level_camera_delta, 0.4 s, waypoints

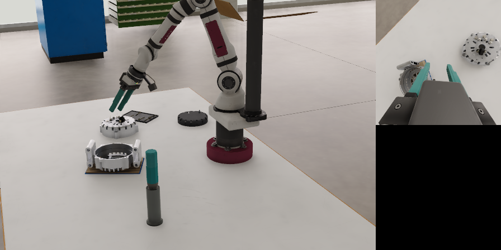R -280 632 1813, -53 85 4, 44 23 87, 44. Camera 1561, -1 36 93, 100 2 0

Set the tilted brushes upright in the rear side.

R523566650532516502500
